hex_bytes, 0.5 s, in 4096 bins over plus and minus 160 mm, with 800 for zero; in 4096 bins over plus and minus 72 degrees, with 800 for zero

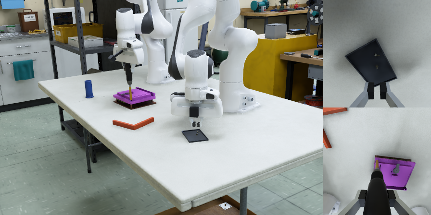R -174 350 1717, 1 100 0, -68 0 73, 34. L 117 498 1319, 0 100 0, 96 0 -29, 10. Camera 555, -1 31 95, 100 4 0

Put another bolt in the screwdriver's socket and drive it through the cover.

80880E833800800800B2D800800800800800800E0B
